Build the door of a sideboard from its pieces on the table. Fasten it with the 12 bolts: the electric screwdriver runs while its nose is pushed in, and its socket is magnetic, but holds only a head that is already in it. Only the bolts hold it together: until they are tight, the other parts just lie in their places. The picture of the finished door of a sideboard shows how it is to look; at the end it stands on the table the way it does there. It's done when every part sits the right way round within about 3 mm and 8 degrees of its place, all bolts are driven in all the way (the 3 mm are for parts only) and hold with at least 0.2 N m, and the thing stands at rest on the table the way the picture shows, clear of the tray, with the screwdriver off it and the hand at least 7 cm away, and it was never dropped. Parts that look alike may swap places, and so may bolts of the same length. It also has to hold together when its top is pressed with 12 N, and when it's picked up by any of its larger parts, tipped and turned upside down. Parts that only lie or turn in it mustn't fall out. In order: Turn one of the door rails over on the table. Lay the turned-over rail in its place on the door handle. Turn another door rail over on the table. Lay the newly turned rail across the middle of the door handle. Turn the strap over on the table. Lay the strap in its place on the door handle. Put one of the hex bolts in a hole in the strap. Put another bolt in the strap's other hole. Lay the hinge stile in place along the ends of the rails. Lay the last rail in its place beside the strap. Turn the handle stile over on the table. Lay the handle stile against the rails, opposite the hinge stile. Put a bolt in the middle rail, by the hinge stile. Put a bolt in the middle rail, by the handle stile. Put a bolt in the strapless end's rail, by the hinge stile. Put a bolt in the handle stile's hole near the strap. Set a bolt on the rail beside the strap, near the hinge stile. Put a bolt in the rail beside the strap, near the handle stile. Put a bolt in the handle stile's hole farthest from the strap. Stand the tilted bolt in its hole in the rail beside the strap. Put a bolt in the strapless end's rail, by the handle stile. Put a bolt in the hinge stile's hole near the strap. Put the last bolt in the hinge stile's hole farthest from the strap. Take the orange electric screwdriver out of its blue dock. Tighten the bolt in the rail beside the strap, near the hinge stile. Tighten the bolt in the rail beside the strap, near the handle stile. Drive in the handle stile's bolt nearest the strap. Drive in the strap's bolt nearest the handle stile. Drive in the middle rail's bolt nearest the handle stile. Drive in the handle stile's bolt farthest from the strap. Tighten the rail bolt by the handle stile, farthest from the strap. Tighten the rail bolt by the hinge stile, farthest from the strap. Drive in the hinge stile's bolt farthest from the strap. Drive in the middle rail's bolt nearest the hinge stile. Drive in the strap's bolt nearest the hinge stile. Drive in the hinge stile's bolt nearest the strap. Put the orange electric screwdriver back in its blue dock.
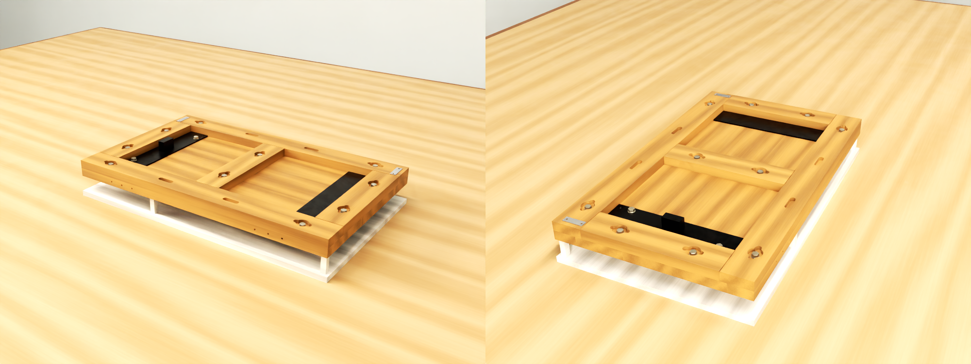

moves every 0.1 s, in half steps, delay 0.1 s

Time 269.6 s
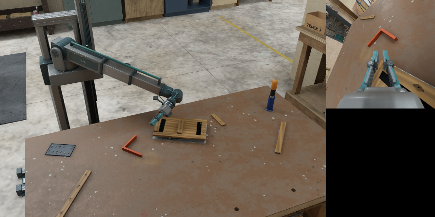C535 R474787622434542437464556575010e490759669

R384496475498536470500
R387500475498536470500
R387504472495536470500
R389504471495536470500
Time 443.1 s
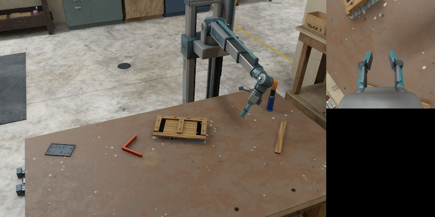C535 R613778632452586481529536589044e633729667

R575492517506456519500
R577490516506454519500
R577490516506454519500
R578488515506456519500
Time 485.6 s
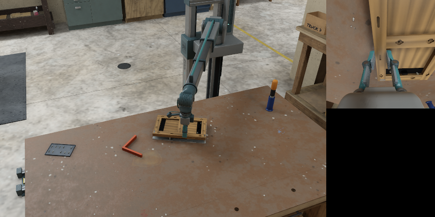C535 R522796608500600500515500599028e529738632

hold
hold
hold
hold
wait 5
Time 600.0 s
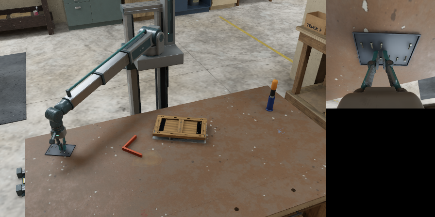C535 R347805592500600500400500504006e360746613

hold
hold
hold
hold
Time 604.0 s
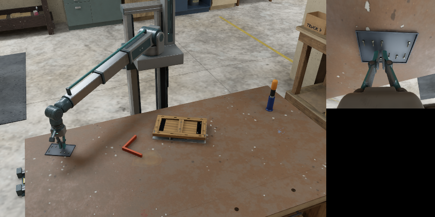C535 R350800593501600498400501502006e362741615

R610476543467478483500
R620478548466476482500
R622480551463476481500
R625484551465476480500
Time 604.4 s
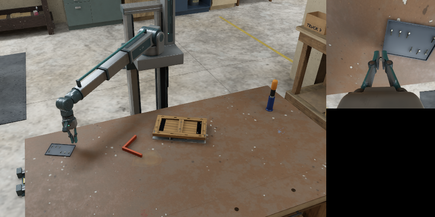C535 R366797599510598482401509490006e371739628

R628486552463476481500
R629488550465474480500
R629484550465474480500
R626480550465474480500
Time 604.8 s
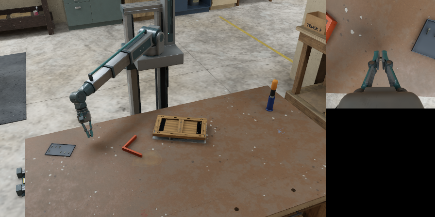C535 R388794608525590465405516473006e384740647

R627478547463474481500
R627482544463474481500
R627490542465474480500
R626492543463476479500
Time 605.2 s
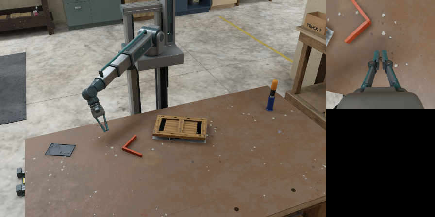C535 R412791618542576451413518454006e400744666

R627492547463476479500
R628488549463476481500
R630484547463474481500
R630484547465474480500
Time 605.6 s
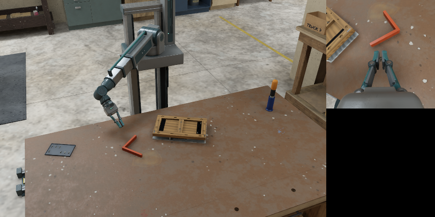C535 R431790625556562444422517440006e408749676

R629486550465474480500
R628486552465474480500
R626484556463474481500
R626482556465474480500
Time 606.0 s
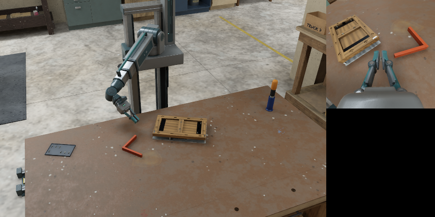C535 R455787635572540443435510424006e424756688

R629484556465474480500
R622492551467476483500
R600506541473480486500
R570520527481486490500
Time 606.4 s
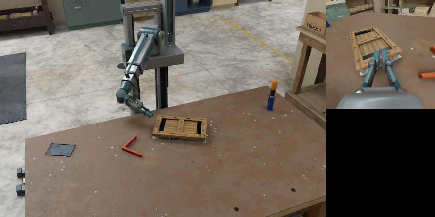C535 R474785643582523447446501416006e434761693

R539534514489492493500
R519538507
R505528503499498498500
hold
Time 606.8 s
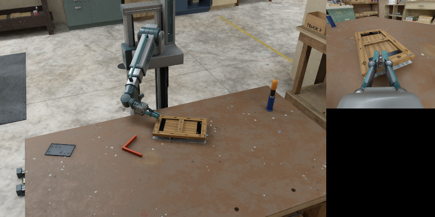C535 R481791645585516450450497414006e439770694

hold
R500500500
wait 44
R500502500
R500508500
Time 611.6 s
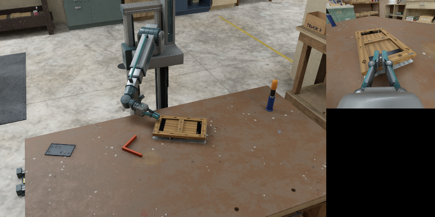C535 R481791646585516450450497413006e439771694

R499514498
R499516498
R499514498
hold
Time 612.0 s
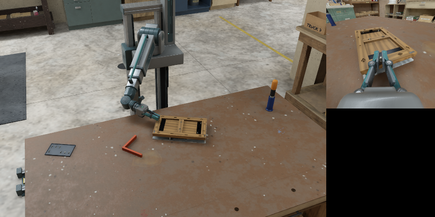C535 R481794645585516450450497413006e439773694

hold
hold
hold
hold
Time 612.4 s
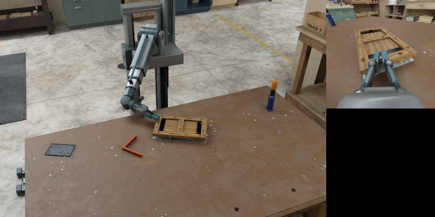C535 R481794645585516450450497413006e439773694

hold
hold
hold
hold
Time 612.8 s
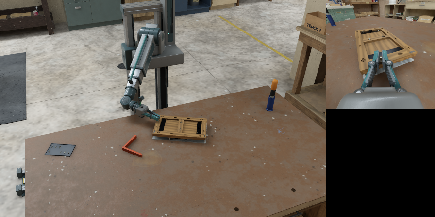C535 R481794645585516450450497413006e439773694

hold
hold
hold
hold
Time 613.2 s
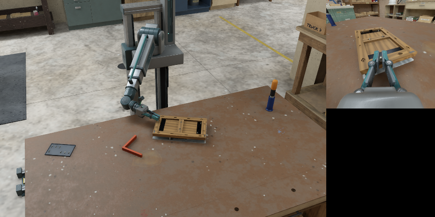C535 R481794645585516450450497413006e439773694

hold
hold
R501504502
R503504503
R505502503
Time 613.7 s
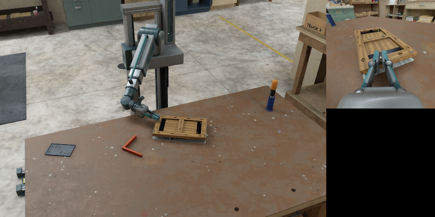C535 R481794645585516450450497414006e439773694

hold
hold
hold
hold
hold
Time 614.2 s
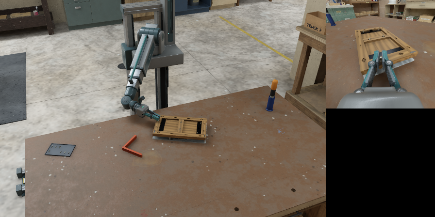C535 R481794646585516450450497414006e439773694

hold
hold
hold
hold
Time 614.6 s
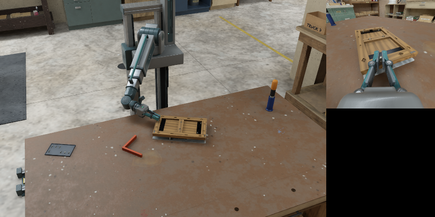C535 R481794646585516450450497414006e439773694

hold
hold
hold
hold
hold
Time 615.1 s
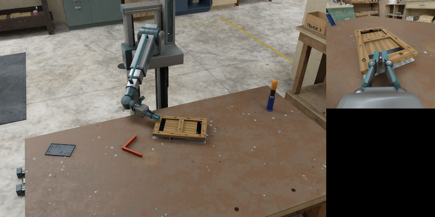C535 R481794646585516450450497414006e439773694

hold
R498504501
R498506501
R498508501
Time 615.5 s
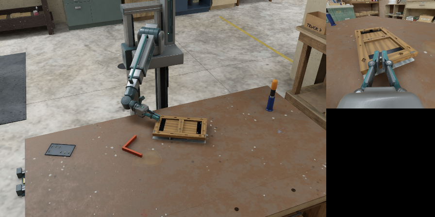C535 R481794646585516450450497414006e439773694

R500506500
R499504498
hold
R499502498500500500515
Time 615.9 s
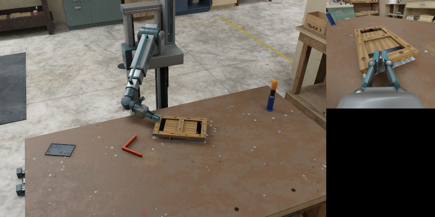C535 R481795646585516450450497413006e439774694

R500500500500500500507
hold
hold
R500492500
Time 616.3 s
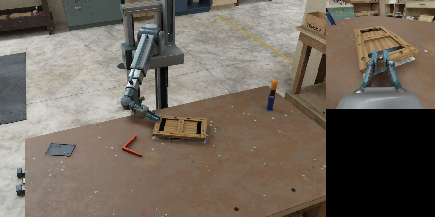C535 R481795646585516450450497413013e439774694

R501478502
R501464502
R500458500
R499466498
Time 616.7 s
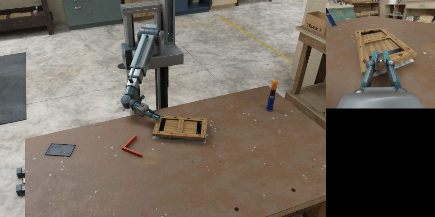C535 R481791646585517450450497413013e439771694

R499480498
R500492500
hold
hold
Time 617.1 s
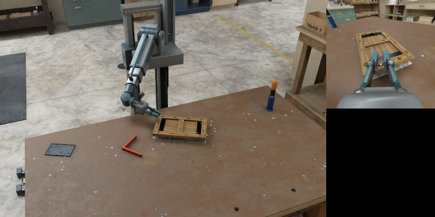C535 R481788646585517450450497413013e439767694

hold
hold
hold
hold
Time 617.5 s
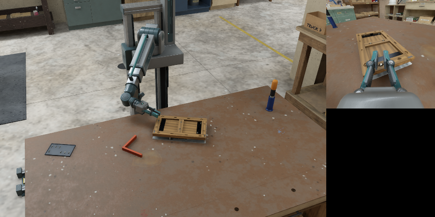C535 R481788646585516450450497413013e439767694

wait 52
R497500500500500500503
R479502491505504503503
R456506479512508505503
R425508464522514510503
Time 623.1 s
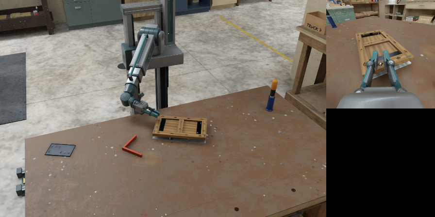C535 R479788645585518450449498414016e439767694

R400510451529520515495
R384512444534522518500
R379512440535524520500
R376512440535524520500
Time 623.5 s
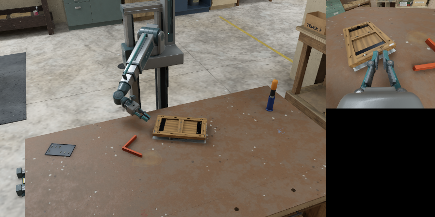C535 R463789637577533445440507420010e430762690

R374510442535526520500
R376508440535526520500
R379508438535526520500
R377506436535526520500
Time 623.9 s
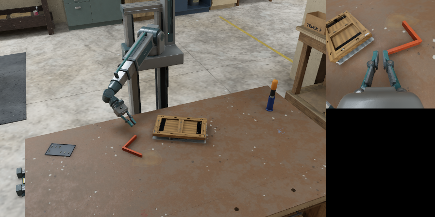C535 R442791627564553444428515432010e418755681

R375506436535526520500
R370508437535524520500
R373510437535524520500
R376510437535524520500
